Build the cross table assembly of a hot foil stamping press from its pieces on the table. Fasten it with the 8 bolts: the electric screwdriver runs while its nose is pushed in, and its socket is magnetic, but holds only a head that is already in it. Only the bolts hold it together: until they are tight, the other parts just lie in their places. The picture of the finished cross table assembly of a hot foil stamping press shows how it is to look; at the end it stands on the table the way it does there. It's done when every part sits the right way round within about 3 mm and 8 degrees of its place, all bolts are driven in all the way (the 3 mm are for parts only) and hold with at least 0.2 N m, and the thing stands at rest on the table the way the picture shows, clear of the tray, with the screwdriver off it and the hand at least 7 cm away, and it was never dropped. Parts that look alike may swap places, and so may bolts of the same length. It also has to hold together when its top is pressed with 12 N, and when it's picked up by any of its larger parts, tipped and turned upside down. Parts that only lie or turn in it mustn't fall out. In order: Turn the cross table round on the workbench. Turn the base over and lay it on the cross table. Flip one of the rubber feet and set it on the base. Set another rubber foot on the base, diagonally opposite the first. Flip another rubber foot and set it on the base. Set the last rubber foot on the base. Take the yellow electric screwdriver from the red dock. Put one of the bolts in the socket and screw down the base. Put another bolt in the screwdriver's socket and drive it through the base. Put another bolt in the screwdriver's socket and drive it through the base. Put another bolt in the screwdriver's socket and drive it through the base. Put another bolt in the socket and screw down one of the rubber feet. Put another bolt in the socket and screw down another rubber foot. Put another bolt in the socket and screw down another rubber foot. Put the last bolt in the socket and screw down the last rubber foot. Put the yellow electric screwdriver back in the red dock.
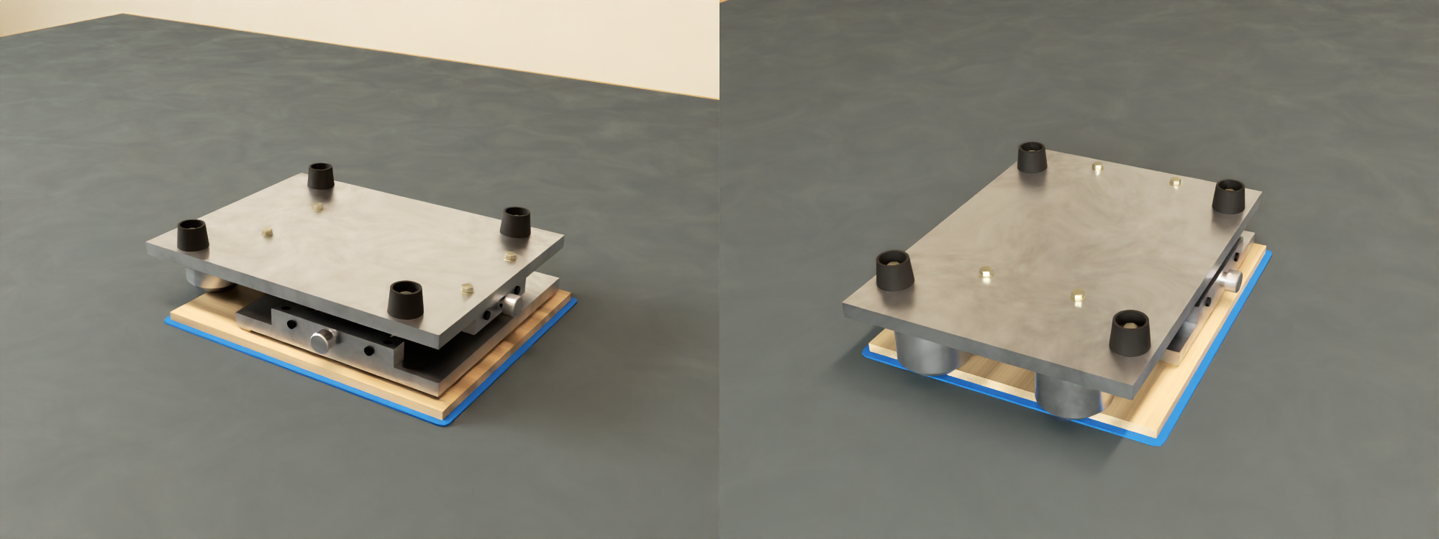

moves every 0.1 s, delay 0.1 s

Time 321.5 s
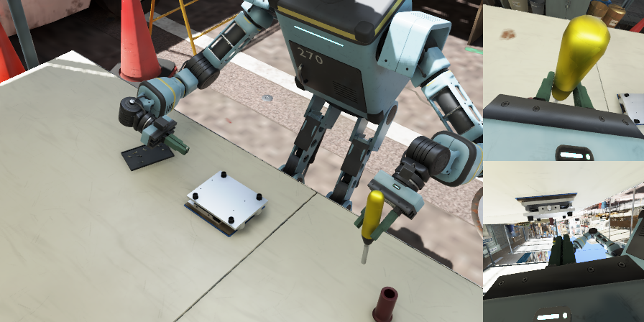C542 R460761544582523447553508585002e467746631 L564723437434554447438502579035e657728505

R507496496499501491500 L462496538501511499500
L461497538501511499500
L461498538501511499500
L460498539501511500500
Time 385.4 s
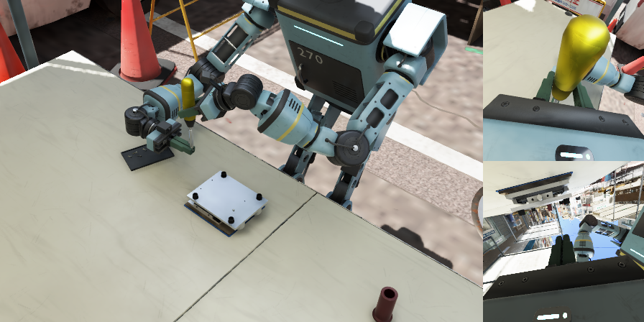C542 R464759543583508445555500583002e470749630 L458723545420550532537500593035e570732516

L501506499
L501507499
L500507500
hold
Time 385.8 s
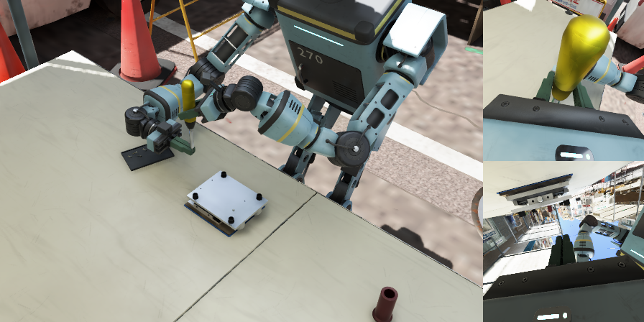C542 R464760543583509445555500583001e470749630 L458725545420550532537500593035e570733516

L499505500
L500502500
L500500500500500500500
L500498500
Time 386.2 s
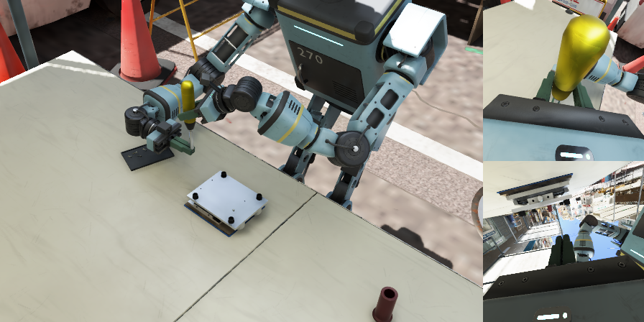C542 R463759543583509445555500583001e470749630 L458725545420551532537500593035e570733516

L500498501
L500499501
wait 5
L500499500
hold
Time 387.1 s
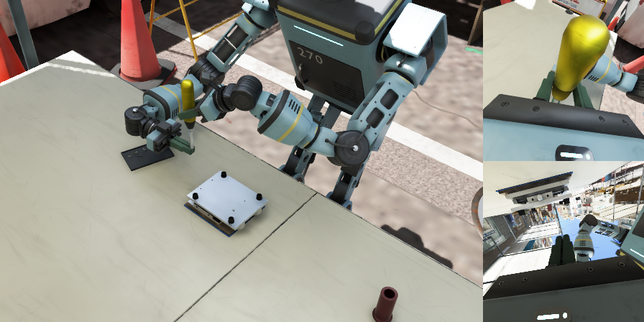C542 R463759543583508445555500583002e470749630 L458724545420551532537501593035e570732516

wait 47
R501500500500500500522
hold
hold
hold
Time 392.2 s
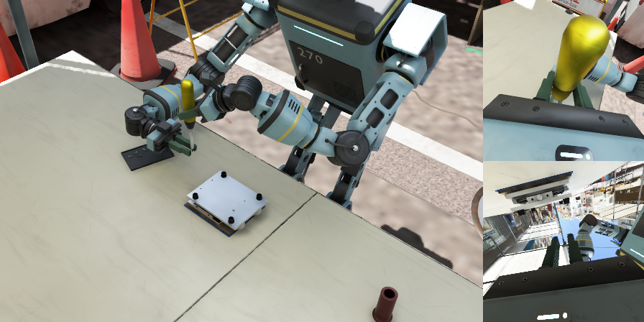C542 R464759543583508445555500583024e470749630 L458725545420551532537500593035e570732516

hold
R497500501 L501496500
R494499503 L501493499
R489499507 L503490498
R483500511502501501487 L506491496
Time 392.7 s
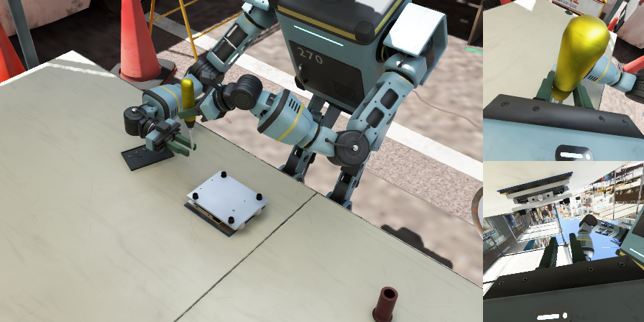C542 R462759543583508445555500583024e469748630 L458723545420551532537500593035e570732515

R477502515507501506500 L511497491
R472505519513501511500 L516506485
R469511522520502518500 L521517480
R467515525527504525500e480481520 L524524477e530518494
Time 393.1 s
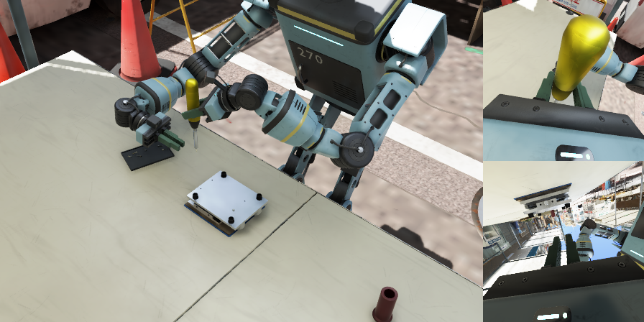C542 R453760549581520445556496583011e464744633 L462723541420551532537500593035e573732513

R465517528531505530500 L521526480
R462517531533507533500 L517525484
R462517532533509534500 L510520492
R462515531531510534500 L504515497
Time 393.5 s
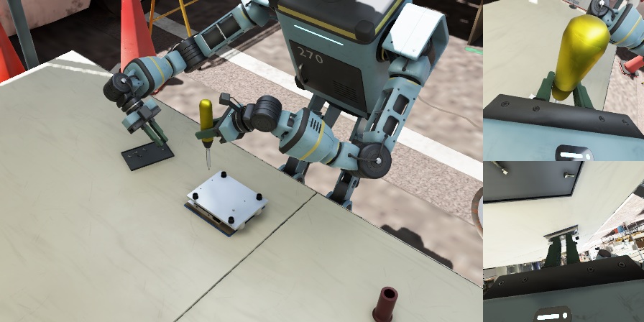C542 R437767561557572461566488574011e455735642 L471733533420551532537500593035e585739511

R465514529527510531500 L501509499
R470515526522509527500e496494504 L500506499
R478515519516506521500 L500502500
R487515512510503513500
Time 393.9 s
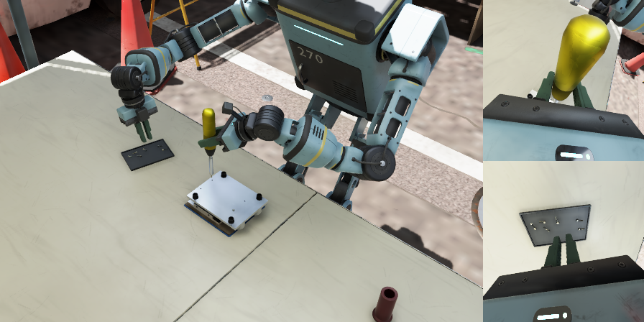C542 R422773574512599491580496559011e451729646 L472738532420551532537500593035e588741511

R494512505505502506500
R498509501
hold
hold
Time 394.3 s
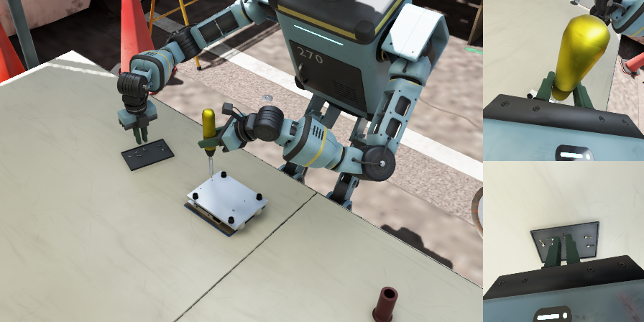C542 R418779577500600500583500556011e451730646 L472739532420551532537500593035e588742511

hold
hold
hold
hold
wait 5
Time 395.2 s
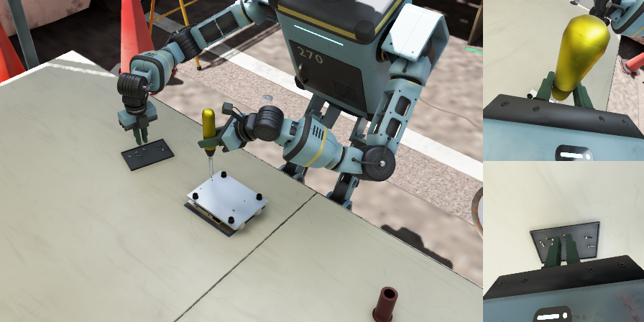C542 R418779577500600500583500556011e451730646 L472739532420551532537500593035e588741511

hold
hold
hold
hold
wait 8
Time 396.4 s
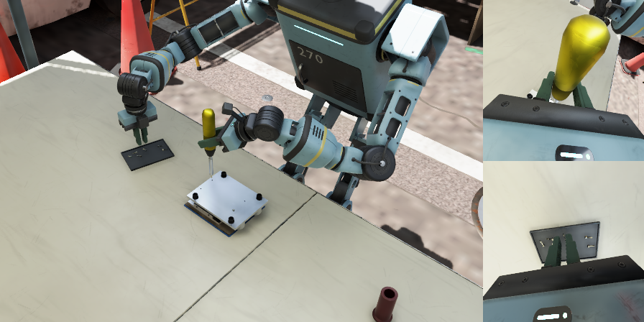C542 R418779577500600500583500556011e451730646 L472739532420551532537500593035e588741511

hold
hold
hold
hold
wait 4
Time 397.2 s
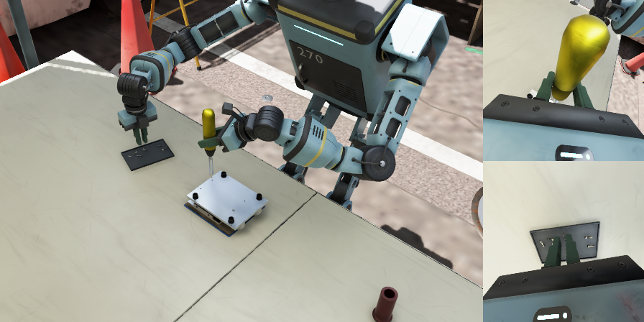C542 R418779577500600500583500556011e451730646 L472739532420551532537500593035e588741511

hold
hold
hold
hold
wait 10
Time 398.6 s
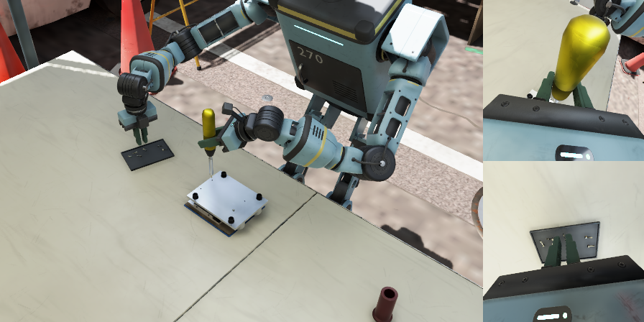C542 R418779577500600500583500556011e451730646 L472739532420551532537500593035e588741511

hold
hold
hold
hold
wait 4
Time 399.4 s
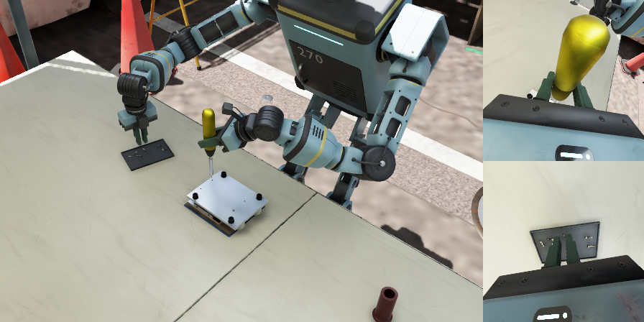C542 R418779577500600500583500556011e451730646 L472739532420551532537500593035e588741511

hold
hold
hold
hold
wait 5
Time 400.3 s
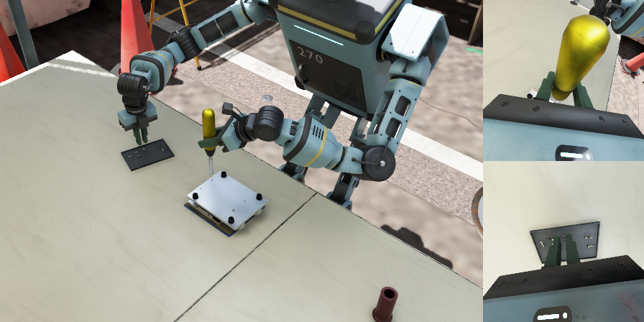C542 R418779577500600500583500556011e451730646 L472739532420551532537500593035e588741511

hold
hold
hold
hold
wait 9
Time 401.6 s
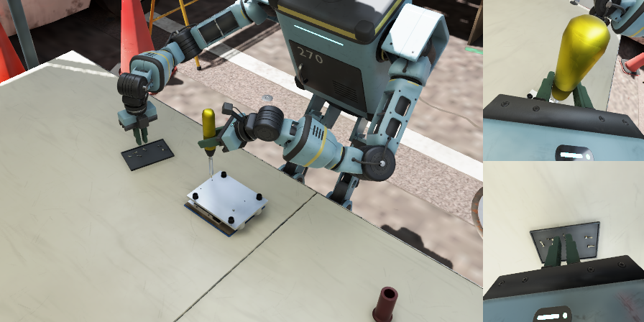C542 R418779577500600500583500556011e451730646 L472739532420551532537500593035e588741511

hold
hold
hold
hold
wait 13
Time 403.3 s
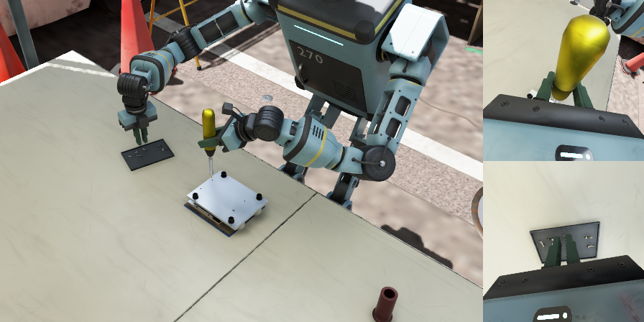C542 R418779577500600500583500556011e451730646 L472739532420551532537500593035e588741511

hold
L501501500
L501502500
L501503500
